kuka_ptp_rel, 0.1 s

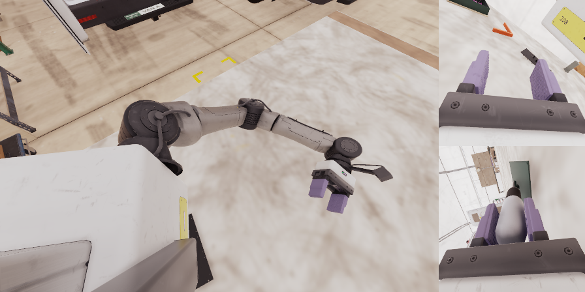R joints 48 64 -66 84 -30 -10 14, 665 -463 831, 97 14 -22, -21 -8 -97, 34. L joints 53 29 -56 85 146 -86 119, 461 58 923, -65 -76 1, -72 61 34, 60. Torso joints 222. Base. Camera 167 60 1349, 5 42 -91, 99 -12 0

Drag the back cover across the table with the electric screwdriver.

R: PTP_REL {A1 0.54, A2 0.08, A3 -1.18, A4 1.58, A5 1.01, A6 -1.74, A7 -0.75}
R: GRIP(13.5)
